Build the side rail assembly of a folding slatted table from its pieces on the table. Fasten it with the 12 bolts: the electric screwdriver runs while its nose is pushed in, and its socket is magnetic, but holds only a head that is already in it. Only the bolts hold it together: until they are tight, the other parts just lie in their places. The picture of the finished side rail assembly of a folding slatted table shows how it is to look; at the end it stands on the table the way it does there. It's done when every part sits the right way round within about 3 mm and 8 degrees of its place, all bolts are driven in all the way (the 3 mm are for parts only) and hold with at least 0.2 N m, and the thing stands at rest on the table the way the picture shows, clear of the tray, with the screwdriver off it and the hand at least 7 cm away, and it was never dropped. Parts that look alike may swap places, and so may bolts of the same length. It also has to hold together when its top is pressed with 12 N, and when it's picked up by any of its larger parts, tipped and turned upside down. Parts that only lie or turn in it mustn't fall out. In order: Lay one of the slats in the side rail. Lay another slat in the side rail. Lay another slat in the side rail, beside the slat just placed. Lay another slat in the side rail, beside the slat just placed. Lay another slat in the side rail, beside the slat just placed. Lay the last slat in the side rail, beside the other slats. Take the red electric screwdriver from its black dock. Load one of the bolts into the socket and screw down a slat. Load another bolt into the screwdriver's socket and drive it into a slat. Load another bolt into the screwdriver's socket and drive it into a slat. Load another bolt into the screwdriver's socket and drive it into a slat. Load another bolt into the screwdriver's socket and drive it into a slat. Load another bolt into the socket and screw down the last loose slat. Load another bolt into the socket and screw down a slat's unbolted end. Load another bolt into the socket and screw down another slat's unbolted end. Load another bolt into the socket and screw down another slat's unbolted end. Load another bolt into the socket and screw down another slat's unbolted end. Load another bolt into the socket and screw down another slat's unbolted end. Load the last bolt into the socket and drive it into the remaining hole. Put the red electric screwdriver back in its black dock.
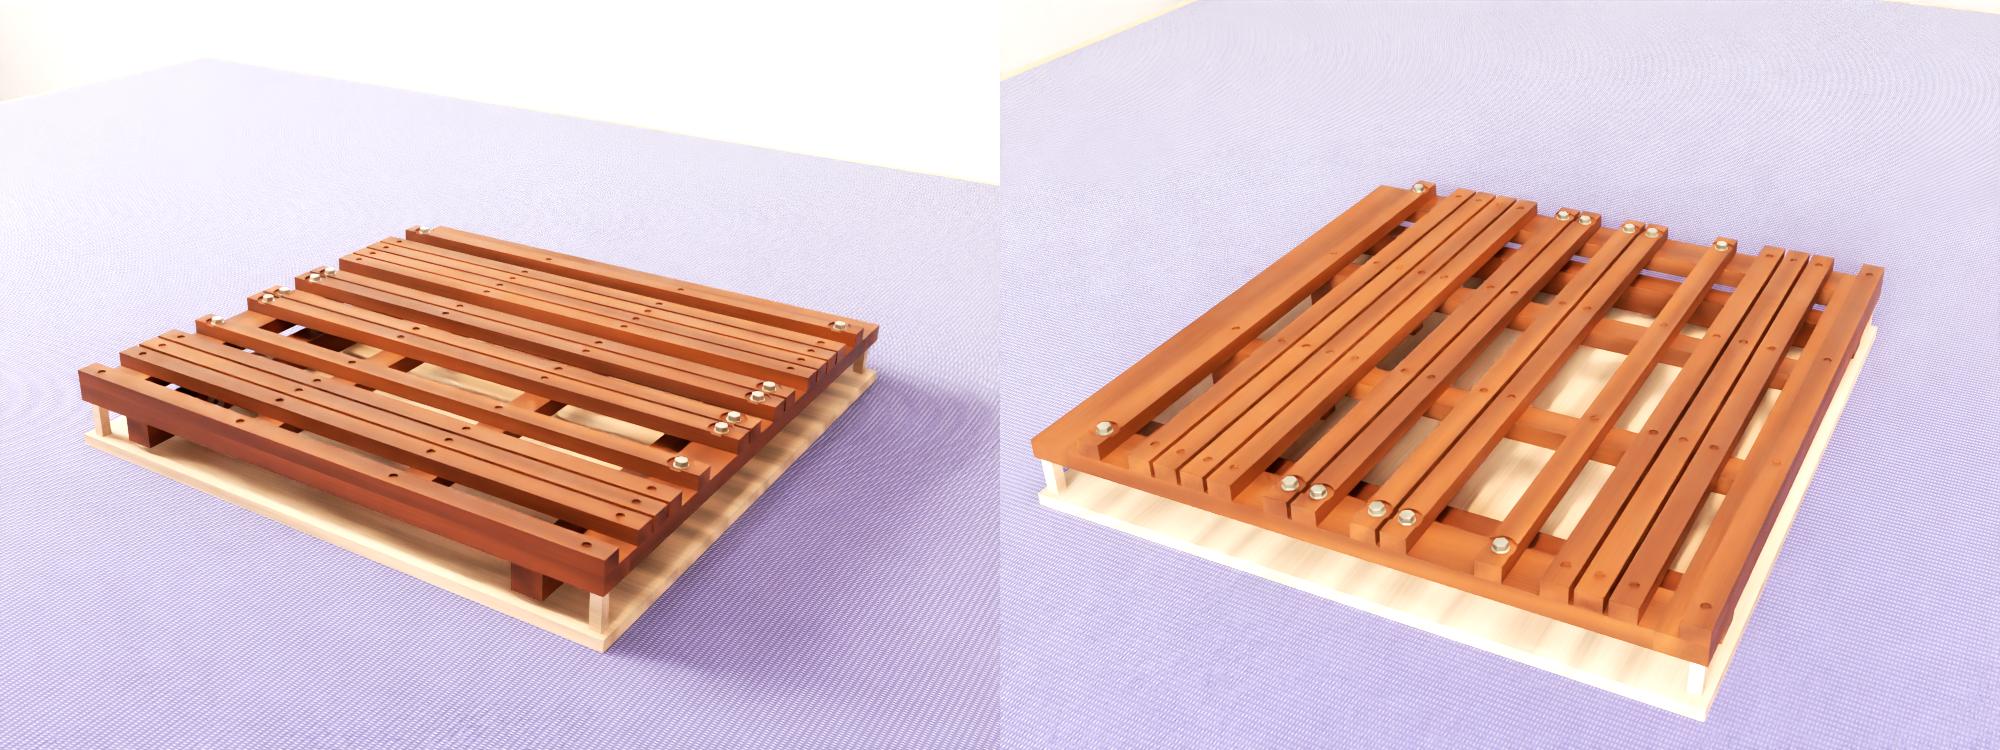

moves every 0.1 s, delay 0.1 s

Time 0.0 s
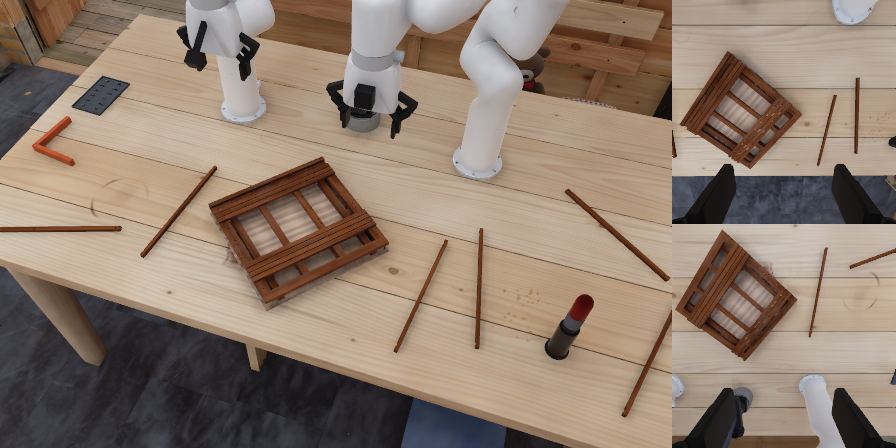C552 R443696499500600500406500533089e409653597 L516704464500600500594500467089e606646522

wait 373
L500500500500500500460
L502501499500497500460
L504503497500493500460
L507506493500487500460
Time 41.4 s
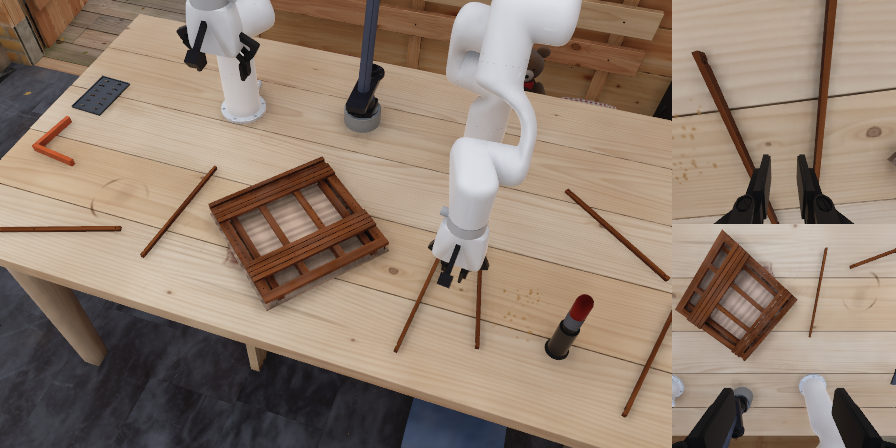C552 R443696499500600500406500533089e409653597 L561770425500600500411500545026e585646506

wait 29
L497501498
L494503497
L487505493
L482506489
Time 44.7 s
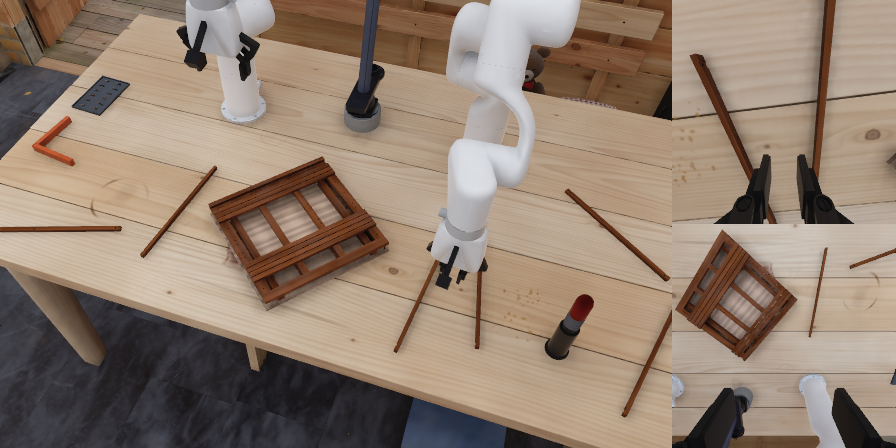C552 R443696499500600500406500533089e409653597 L560770424500600500411500545026e584647505

L476507486
L473508485
L472508485
L476508484
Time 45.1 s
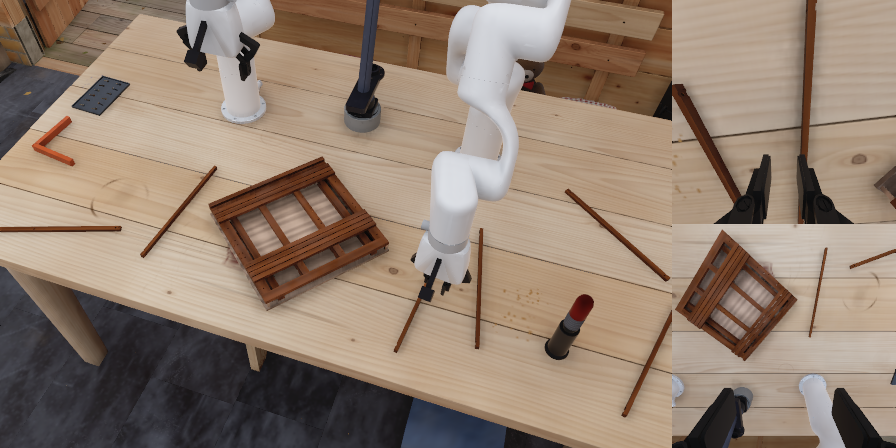C552 R443696499500600500406500533089e409653597 L550773419500600501411500545026e578649497

L482508488500499500500
L485507492500499500496
L494509495
L498512498
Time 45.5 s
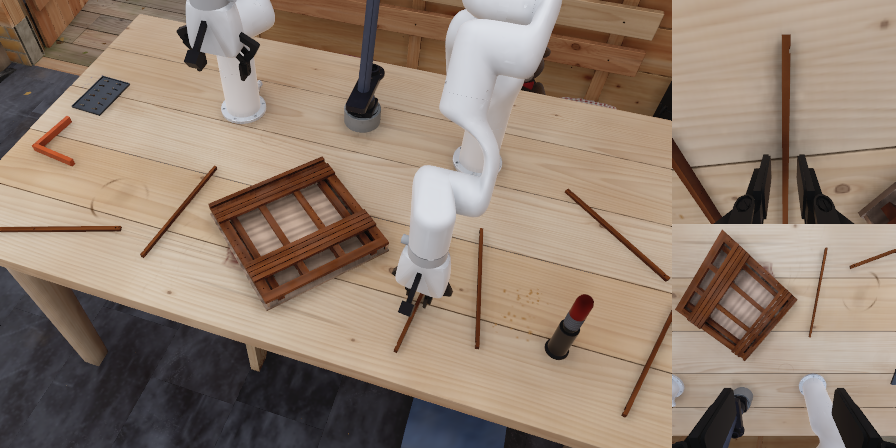C552 R443696499500600500406500533089e409653597 L542777413501600501410500544026e572653491

L501511499
L500507500
L500504500
hold
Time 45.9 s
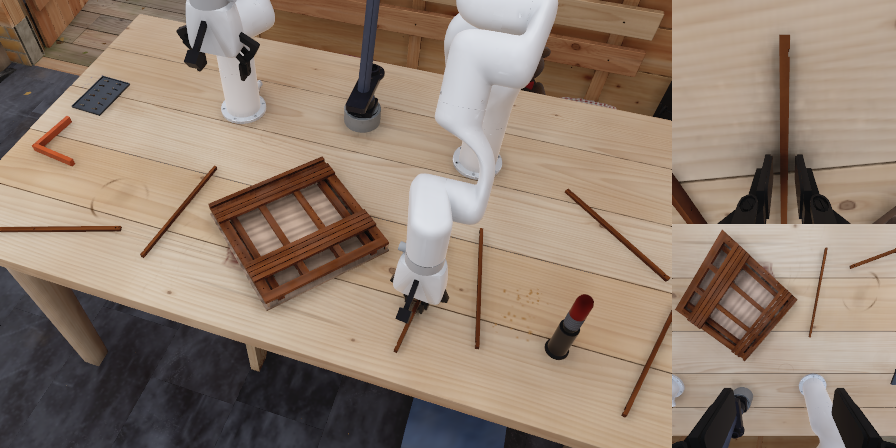C552 R443696499500600500406500533089e409653597 L542781413501600501410500544022e571655489

hold
L500500500499500500478
hold
hold
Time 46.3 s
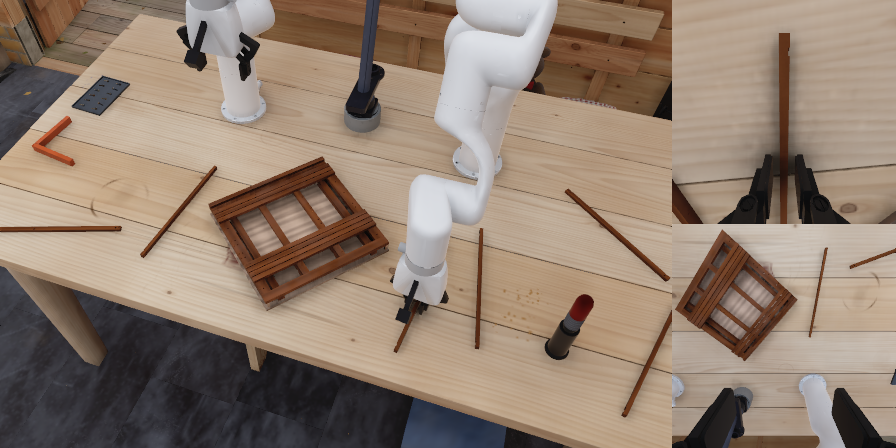C552 R443696499500600500406500533089e409653597 L542782413500600500410500544021e570655489

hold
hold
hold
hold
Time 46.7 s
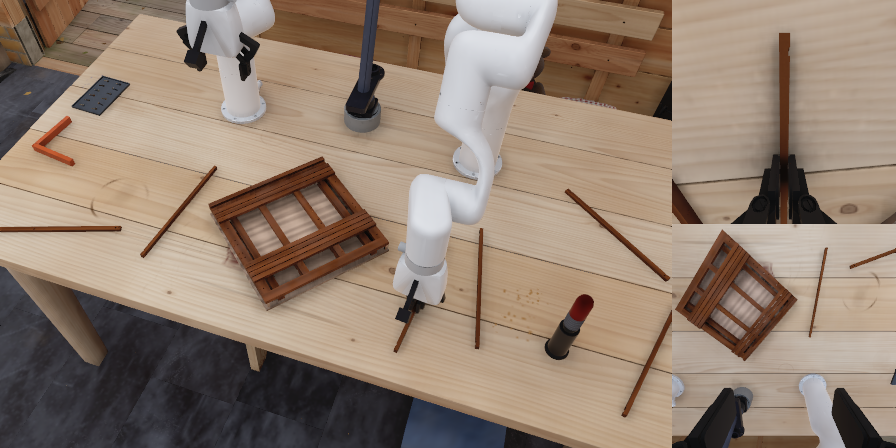C552 R443696499500600500406500533089e409653597 L542782413501600500410501544007e570655489

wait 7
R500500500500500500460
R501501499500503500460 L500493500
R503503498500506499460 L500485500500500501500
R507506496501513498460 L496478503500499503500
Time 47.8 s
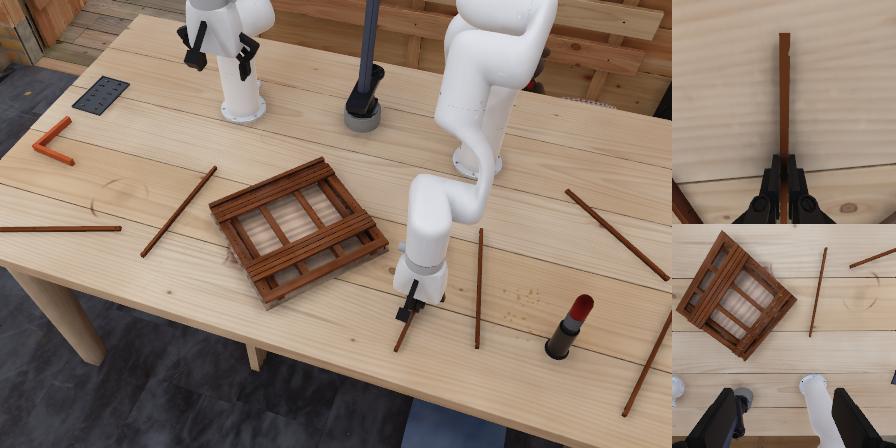C552 R443696498500600500406500535087e409653597 L542781413501600500410501544007e571654489

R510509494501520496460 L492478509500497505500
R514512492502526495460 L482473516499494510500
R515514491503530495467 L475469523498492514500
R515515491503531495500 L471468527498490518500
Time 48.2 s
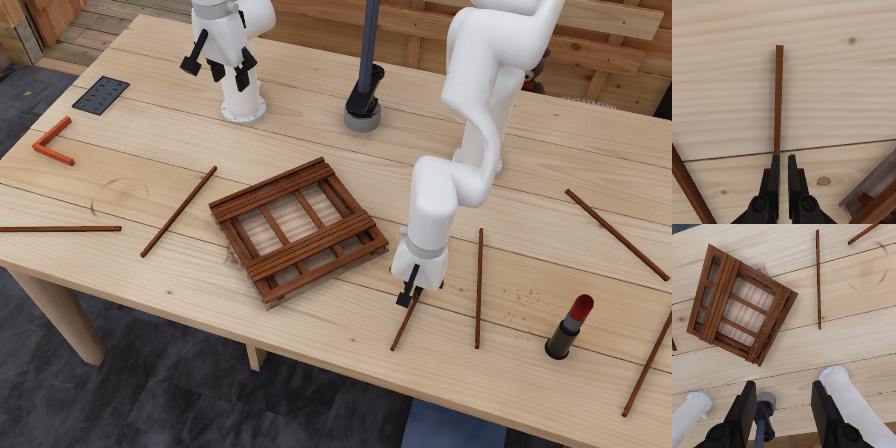C552 R447700496505600501419504559050e413651596 L538771417492600499409493540008e576650497

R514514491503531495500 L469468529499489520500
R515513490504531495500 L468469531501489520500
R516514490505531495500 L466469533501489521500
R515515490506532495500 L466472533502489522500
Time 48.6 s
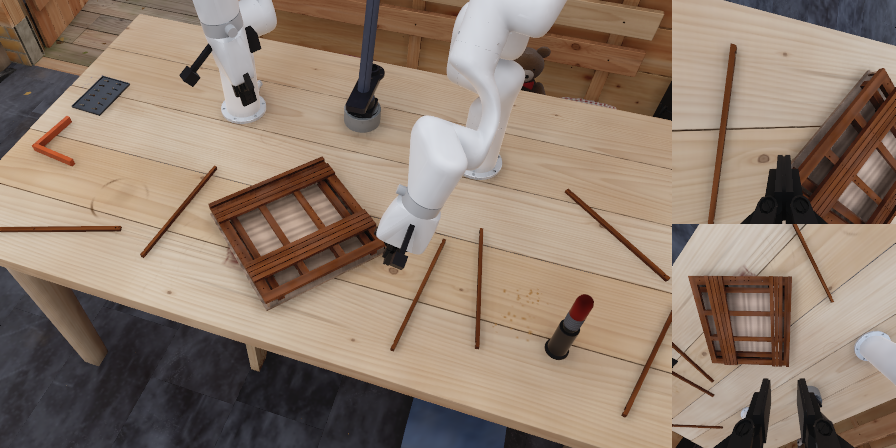C552 R454706492513599503455503589026e418649593 L524757429466594493409468526000e586645511

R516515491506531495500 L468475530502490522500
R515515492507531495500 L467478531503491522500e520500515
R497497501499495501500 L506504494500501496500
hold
